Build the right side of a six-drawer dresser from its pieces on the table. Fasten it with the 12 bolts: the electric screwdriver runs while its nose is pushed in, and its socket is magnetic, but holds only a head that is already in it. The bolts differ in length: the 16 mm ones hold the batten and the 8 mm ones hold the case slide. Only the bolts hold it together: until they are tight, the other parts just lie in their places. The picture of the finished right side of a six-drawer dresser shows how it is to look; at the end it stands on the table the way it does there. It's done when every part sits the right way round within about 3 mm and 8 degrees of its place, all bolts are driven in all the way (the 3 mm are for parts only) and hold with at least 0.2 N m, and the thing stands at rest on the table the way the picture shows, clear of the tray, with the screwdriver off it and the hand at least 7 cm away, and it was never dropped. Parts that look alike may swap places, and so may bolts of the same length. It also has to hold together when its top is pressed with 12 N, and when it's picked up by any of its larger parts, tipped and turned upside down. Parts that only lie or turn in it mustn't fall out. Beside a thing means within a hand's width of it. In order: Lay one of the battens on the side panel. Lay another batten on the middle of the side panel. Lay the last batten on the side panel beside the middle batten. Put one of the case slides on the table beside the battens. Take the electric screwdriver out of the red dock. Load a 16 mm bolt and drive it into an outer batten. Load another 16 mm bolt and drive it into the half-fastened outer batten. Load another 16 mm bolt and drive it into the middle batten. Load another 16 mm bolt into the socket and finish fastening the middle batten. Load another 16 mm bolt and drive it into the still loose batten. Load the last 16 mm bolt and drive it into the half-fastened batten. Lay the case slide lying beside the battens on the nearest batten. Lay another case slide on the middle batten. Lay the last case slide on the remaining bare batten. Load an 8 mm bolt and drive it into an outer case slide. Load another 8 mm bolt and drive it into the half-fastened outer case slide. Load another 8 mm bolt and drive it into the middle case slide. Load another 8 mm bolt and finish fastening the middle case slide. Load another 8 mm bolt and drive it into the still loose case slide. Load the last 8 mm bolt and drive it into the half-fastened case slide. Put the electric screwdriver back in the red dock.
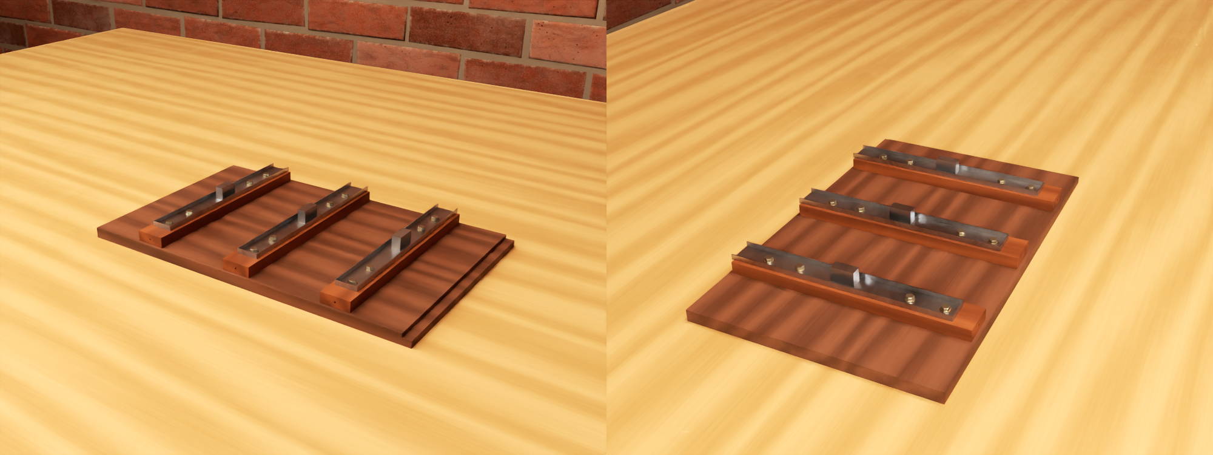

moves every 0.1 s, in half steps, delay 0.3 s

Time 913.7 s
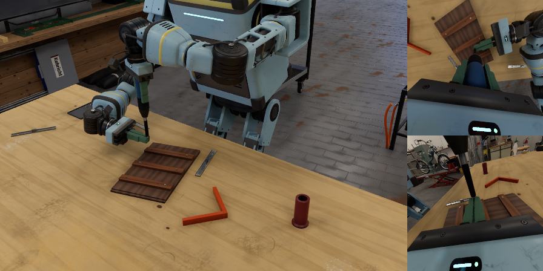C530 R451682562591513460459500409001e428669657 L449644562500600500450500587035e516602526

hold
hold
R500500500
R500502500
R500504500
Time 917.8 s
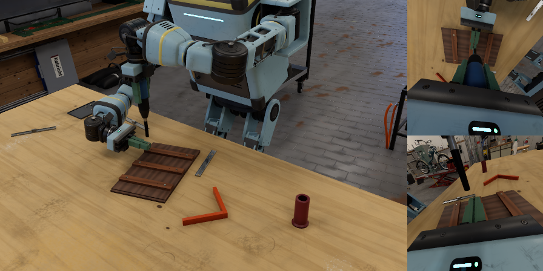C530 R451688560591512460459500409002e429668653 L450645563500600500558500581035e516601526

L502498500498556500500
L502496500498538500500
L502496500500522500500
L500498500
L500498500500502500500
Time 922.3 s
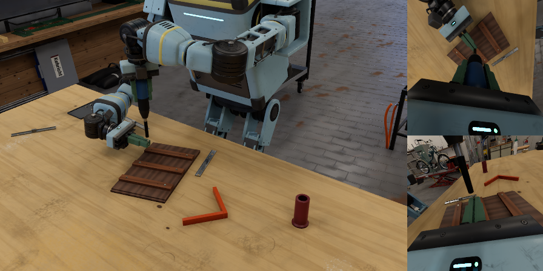C530 R451685562591513460460500408002e429669655 L450645563500600500596500528035e516601526

R498494500
R498496500
R498496498
R498496496
R500498496
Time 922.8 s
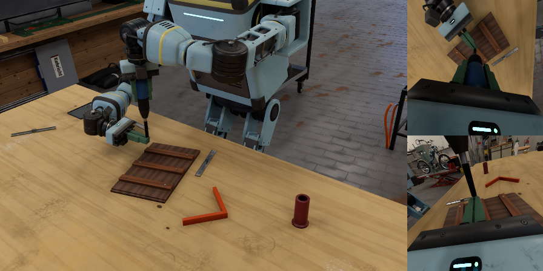C530 R451683562591513460460500408002e428669656 L450645563500600500596500528035e516601526

R504498500
hold
R502500504
R500500504
R498500504
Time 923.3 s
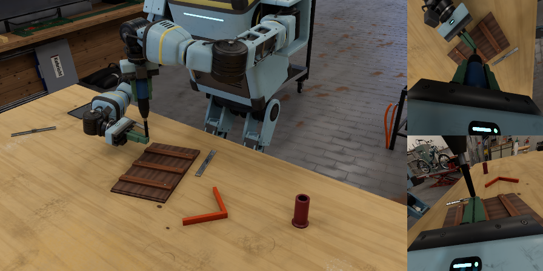C530 R451682562591513460460500408002e428669656 L450645563500600500596500528035e516601526

R496498502
R496498500
R498498496
R500500496 L500500498498496498500
R502500498 L500500500500474498500e498494500
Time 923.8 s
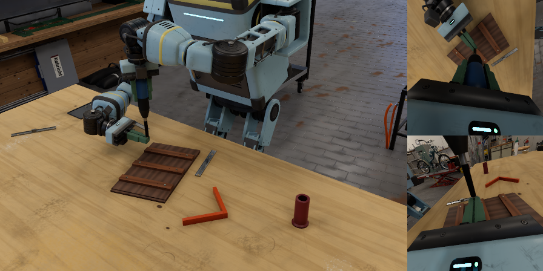C530 R450682563591513460460500408002e428669656 L450645563500600501596500528035e517601526

R502500502 L500500500500448500500
R502498502 L500498502500438500500
L498498500500436500500
L498498500500436500500
L498498500500436500500
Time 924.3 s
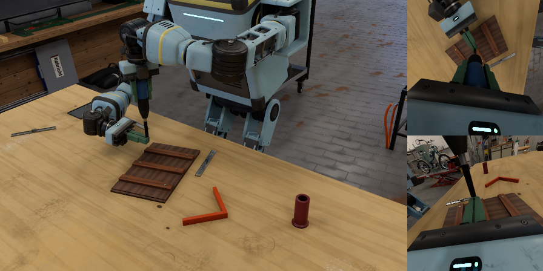C530 R450682562591513460460500408002e428669656 L450645563500600500586500552035e516601526

L498496500500436500500e500496500
L498496498500436500500
L500496498500436500500
L500498500500440500500
L500496500500464500500
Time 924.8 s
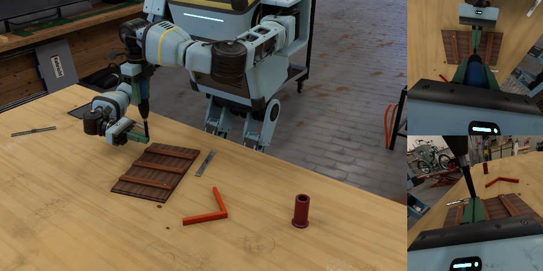C530 R451682562591512460460500408001e428669656 L449645563501600500546500589035e516602526

hold
L500496500502498500500
hold
hold
hold
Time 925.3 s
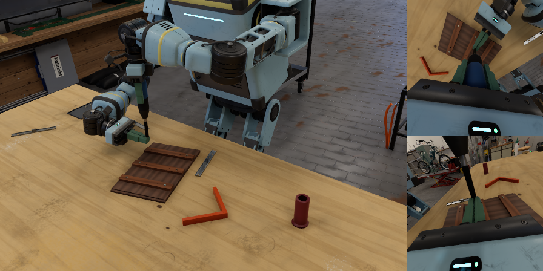C530 R451682562591512460460500408001e428669656 L449645563501600500507500600035e516602526

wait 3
R500498500
L500496502500508500500
R500498500 L500498502500524500500
R500500500500500500515 L500498502502532500500
R500500500500500500507 L500498500502520500500
hold
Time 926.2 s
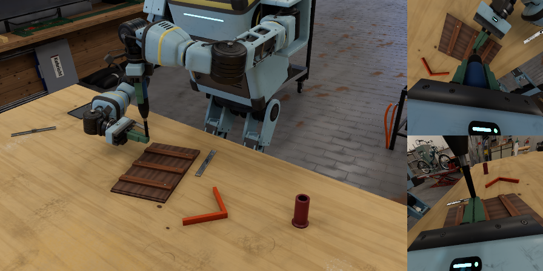C530 R451682562591513460460500408001e428669656 L449645563501600500515500599035e516602526

hold
hold
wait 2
R498500502
R490502506
R478504510
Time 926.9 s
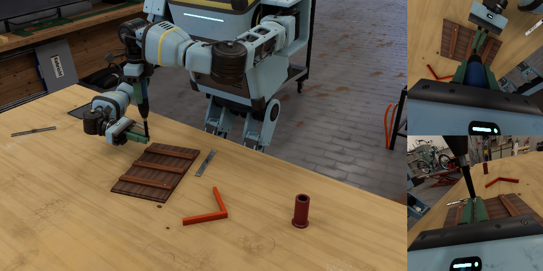C530 R450682562591513460460500408007e428669656 L449645563501600501524499597035e516602526

R464502515 L500500504498502500500
R450498523 L500504512498506500500
R438494527 L498510524500514500500
R430488529 L495520540500522500500
R430484527 L493532554500530500500e478512518
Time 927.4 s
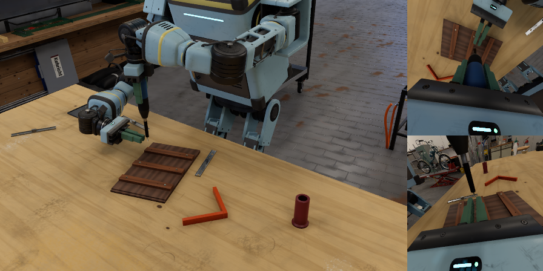C530 R443682566591513460460500408007e424667658 L449646564501600500526500597035e515602527

R438484525 L493540568500536500500
R450486521 L493542568500538500500
R468492516 L493542558502534500500
R482498508 L495540540502524500500
R492498502 L496532522500514500500
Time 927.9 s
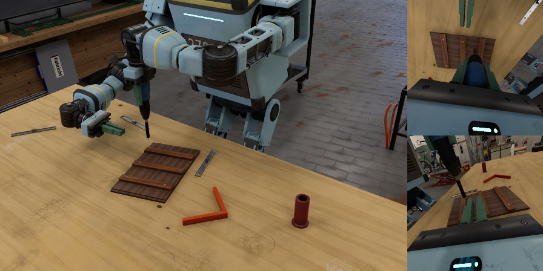C530 R426679573591512460460500408007e416662660 L448655579500600500552500585035e509607532

L500524512500506500500
L500516506
L500508502
L500502500
L500500500
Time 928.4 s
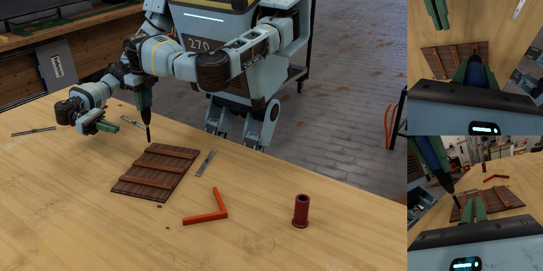C530 R423678574591513460460500408007e415662660 L447664585500600500563500578035e506612536

hold
hold
hold
hold
hold
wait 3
